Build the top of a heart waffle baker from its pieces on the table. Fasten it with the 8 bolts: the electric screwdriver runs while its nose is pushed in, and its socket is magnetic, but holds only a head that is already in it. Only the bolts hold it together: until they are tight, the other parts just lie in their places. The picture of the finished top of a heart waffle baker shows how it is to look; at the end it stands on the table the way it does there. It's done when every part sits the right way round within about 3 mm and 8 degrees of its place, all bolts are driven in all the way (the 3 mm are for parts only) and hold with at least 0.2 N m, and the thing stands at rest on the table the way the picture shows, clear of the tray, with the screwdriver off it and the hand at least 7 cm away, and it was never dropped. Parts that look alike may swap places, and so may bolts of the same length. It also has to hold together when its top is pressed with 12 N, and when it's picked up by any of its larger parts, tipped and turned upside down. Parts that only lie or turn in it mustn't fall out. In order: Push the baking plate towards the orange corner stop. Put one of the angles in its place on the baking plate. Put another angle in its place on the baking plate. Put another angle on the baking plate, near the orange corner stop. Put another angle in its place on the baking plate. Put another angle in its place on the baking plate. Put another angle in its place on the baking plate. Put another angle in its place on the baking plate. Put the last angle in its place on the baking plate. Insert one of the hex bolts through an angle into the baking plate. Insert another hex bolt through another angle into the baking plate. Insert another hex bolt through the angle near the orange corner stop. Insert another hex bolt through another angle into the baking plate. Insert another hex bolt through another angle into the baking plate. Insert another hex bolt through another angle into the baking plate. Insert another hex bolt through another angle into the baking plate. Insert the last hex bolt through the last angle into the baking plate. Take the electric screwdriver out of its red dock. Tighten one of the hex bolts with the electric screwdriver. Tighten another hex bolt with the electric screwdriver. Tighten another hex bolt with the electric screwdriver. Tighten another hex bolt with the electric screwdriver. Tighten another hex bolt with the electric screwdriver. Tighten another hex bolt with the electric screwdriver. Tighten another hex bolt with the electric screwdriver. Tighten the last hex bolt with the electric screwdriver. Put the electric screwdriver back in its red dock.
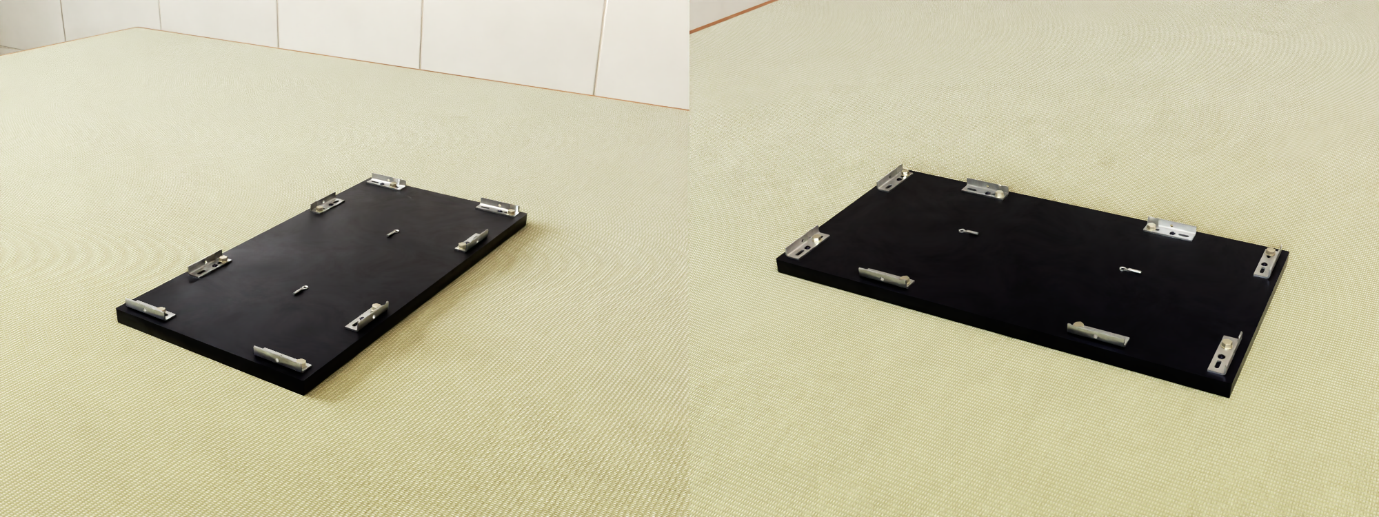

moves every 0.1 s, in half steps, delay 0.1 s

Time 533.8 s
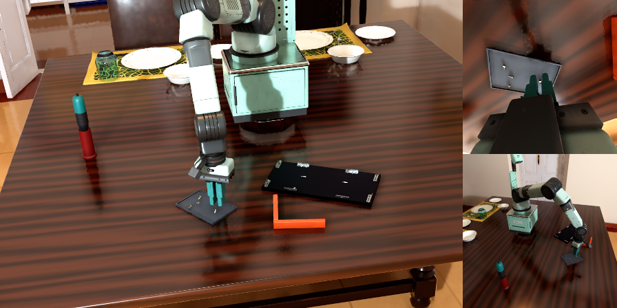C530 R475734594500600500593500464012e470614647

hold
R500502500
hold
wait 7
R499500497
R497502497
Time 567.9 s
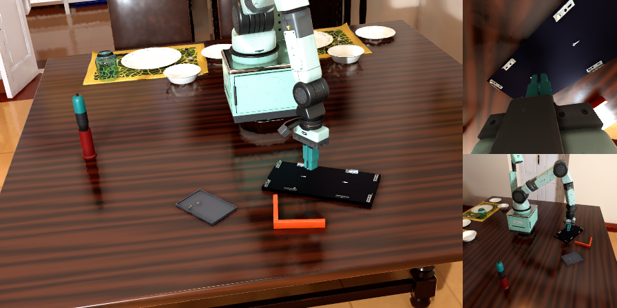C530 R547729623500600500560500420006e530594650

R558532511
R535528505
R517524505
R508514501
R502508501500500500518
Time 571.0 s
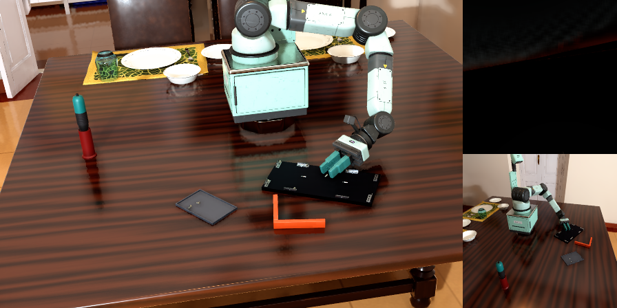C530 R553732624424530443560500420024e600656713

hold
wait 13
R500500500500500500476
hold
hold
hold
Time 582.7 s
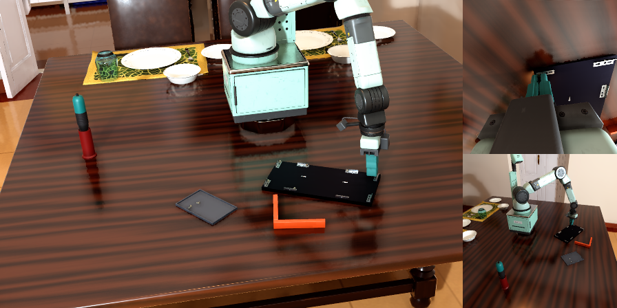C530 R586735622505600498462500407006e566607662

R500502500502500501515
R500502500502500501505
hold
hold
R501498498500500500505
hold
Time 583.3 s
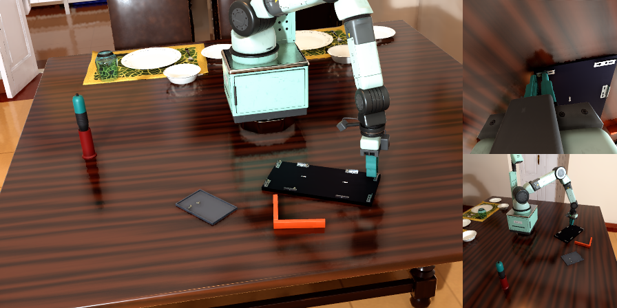C530 R586735622505600499462500407011e567607662

hold
hold
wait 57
R500498500
R500492500
R498484499500500500492
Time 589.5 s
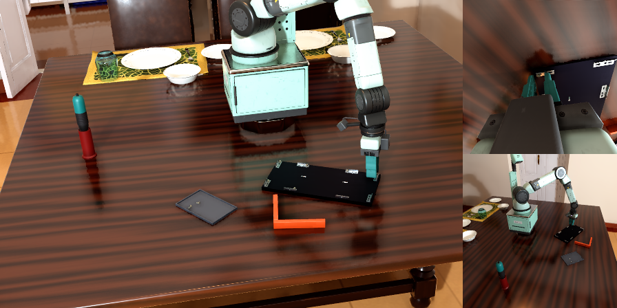C530 R586735621505600499462501407020e566607662

R490464498e498472514
R476446495499502502500
R456448491
R431466489
R411482486502502501500
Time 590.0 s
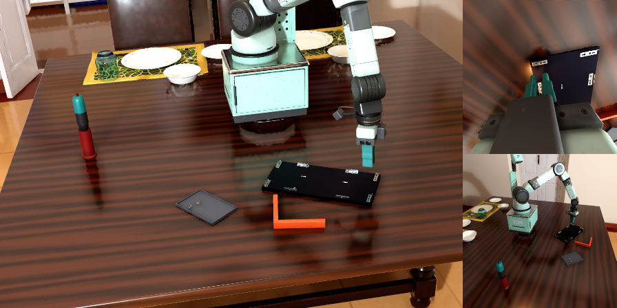C530 R579724620504600498461500408012e561597664

R397492482502504501500
R393498483500504500500
R395500483499504502500
R392498480501504503500
R394498479501504503500
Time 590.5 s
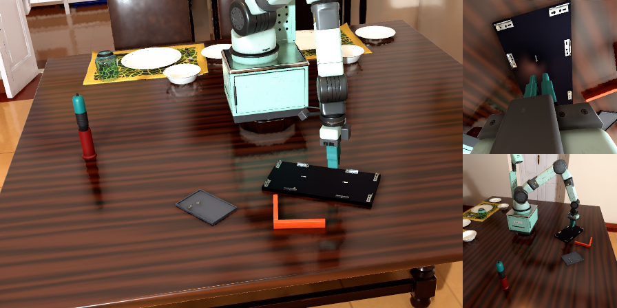C530 R552723615503600498458500409012e543593656

R394498479500504500500
R394500479500504500500e435500478
R392500480501504503500
R395502481501504503500
R393502481
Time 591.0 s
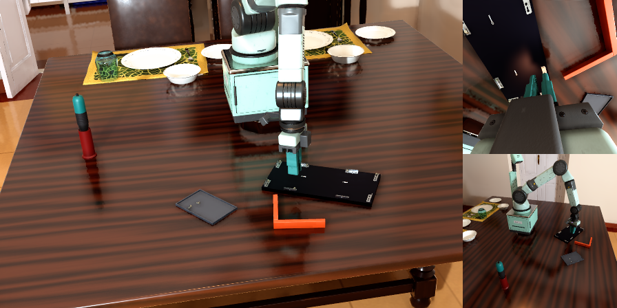C530 R523722610502600499455500411012e526593649

R397500482500504500500
R391500482499504502500
R389502481501504503500
R393504481502504501500
R393506483500504500500
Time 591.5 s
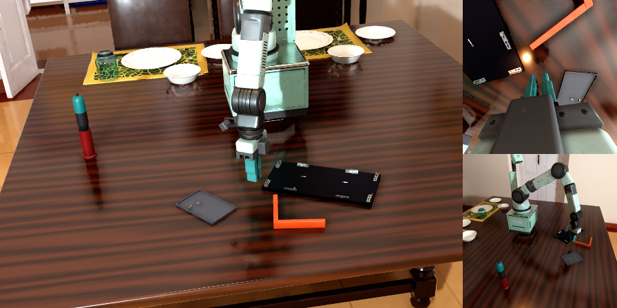C530 R495723605501600500452500412012e507596646

R396510484499504502500e444526490
R396516484
R415528485501502503500
R429538489
R457538494500502500500
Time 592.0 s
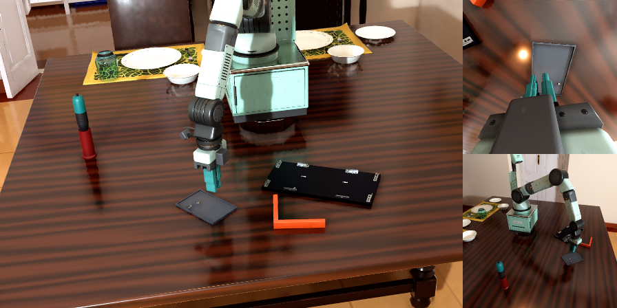C530 R469728600500600500450500414012e493605643

R474534496
R490524498
R497512501
R499504502
hold
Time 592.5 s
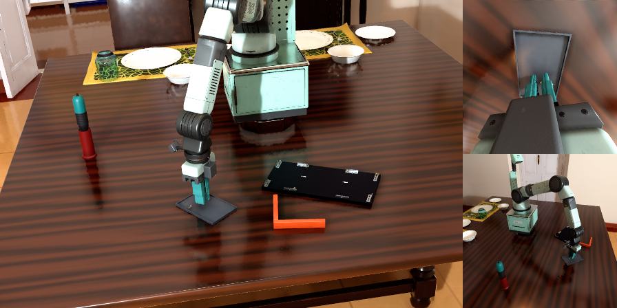C530 R464734600500600500449500414012e489610641

R500500500
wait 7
R497500501
R497502503
R494506504
R497510503
R497512501
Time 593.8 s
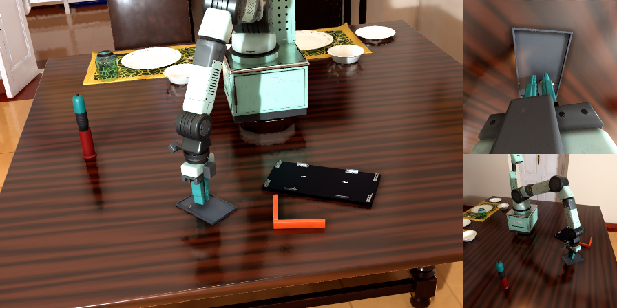C530 R463735600500600500449500414012e488611641

R498512499
R497510501
R499506502
hold
R502502501
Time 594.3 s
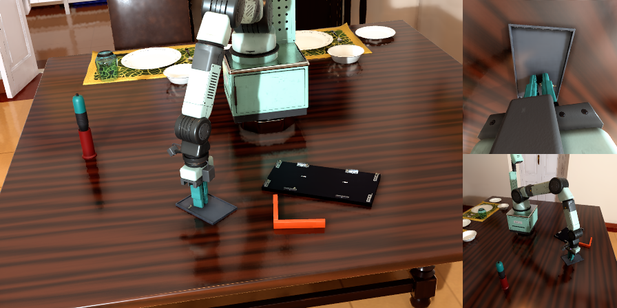C530 R463737601500600500449500414012e488612641

R502500501500500500488
hold
hold
hold
hold
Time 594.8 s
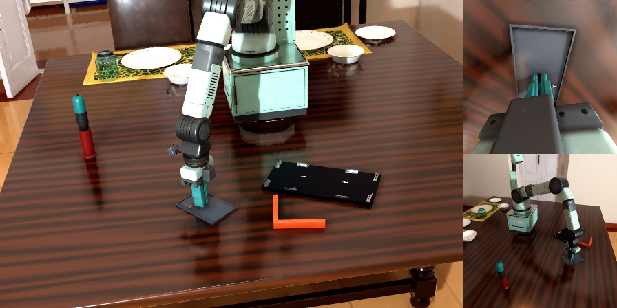C530 R463737601500600500449500414006e488612641

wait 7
R500496500500502500500
R500486500
R507470503500508500500
R517450507500518500500
R532448513500536500500
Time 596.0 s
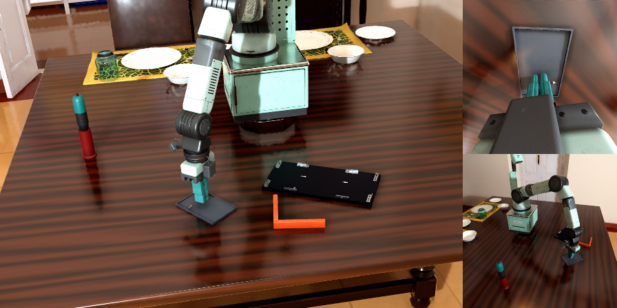C530 R465731601500600500443500418006e490607642

R549462522500556500500e562460508
R569482528500572500500
R579494530500584500500
R586500533503592499500
R586500533503594499500
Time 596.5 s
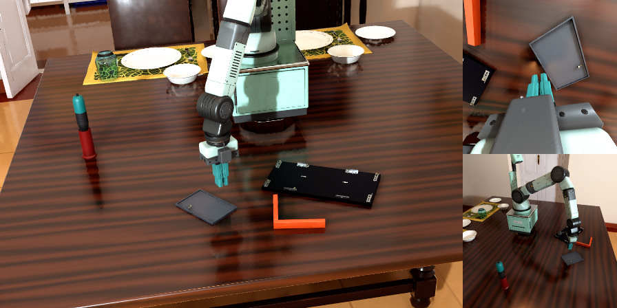C530 R482726609500600500404500471006e509599644

R587500531500596500500
R585500530500596500500
R584500527500594500500e590498517
R585504524500596500500
R582510522500594500500
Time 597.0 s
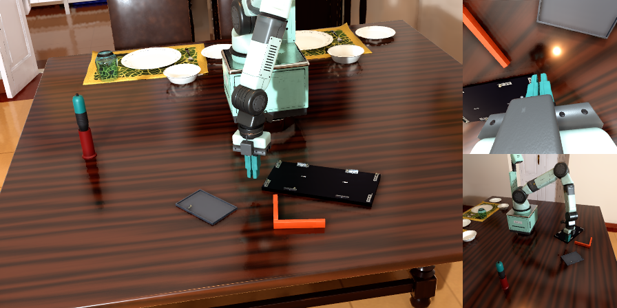C530 R505726616500600500417500555006e532597648

R576516520501590498500
R571524518501580498500
R553530513500562500500e556530510
R537530509500544500500
R521524502500524500500
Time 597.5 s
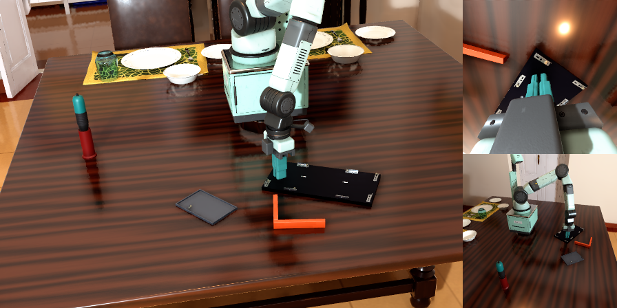C530 R521733620500600500467500594006e548603651

R509518499500510500500
R504512501
R499506502500500500518
hold
hold
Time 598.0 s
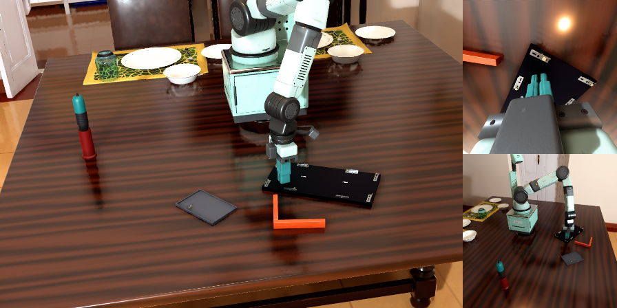C530 R522735621500600500471500596016e549606651

hold
hold
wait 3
R500498500501500496500
R502496501503500488500
R504496501507500477500
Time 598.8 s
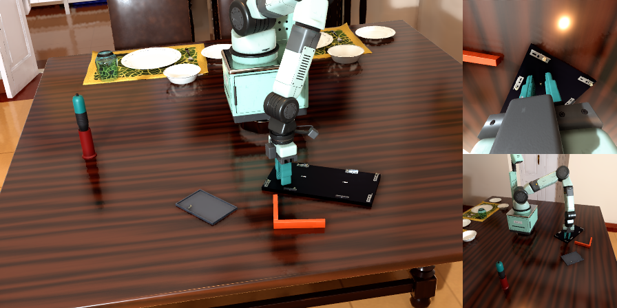C530 R522735621504600501471500596024e546605650

R506494502511500461500
R506492500513500451500
R506490500516500444500
R506492502518500440500
R506494502518500438500
